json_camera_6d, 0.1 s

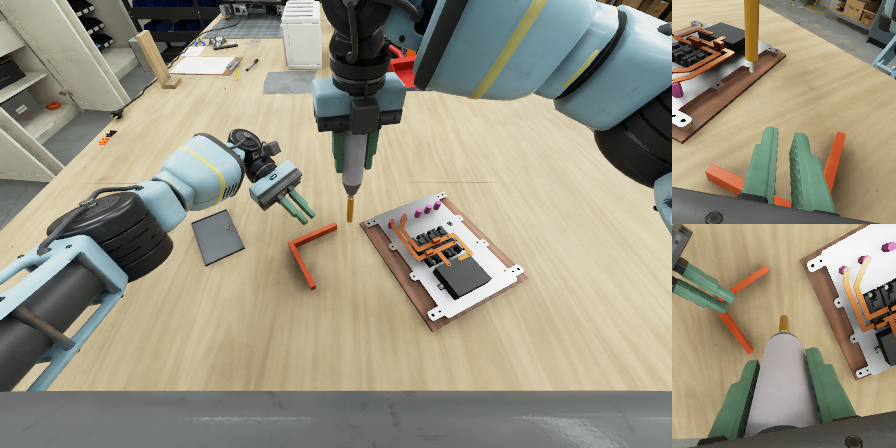R 28 -100 403, 0 61 79, 98 -15 11, 36. L -65 -17 554, 70 71 -6, -67 64 -38, 12. Base. Head 0 52. Camera 527, 0 -61 -79
{"right": {"position": [0.028, -0.100, 0.403], "rotation": [-0.186, -0.778, 0.600, 0.982, -0.149, 0.112], "gripper": 0.036}, "left": {"position": [-0.065, -0.017, 0.554], "rotation": [0.231, -0.301, -0.925, -0.674, 0.636, -0.376], "gripper": 0.012}, "base": [0.000, 0.000, 0.000], "head": [-0.001, 0.909]}

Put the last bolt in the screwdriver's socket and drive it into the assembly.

{"right": {"position": [0.073, -0.099, 0.407], "rotation": [-0.186, -0.778, 0.600, 0.983, -0.147, 0.113], "gripper": 0.020}, "left": {"position": [-0.113, -0.023, 0.565], "rotation": [0.303, -0.018, -0.953, -0.740, 0.626, -0.247], "gripper": 0.012}, "base": [0.000, 0.000, 0.000], "head": [-0.001, 0.909]}
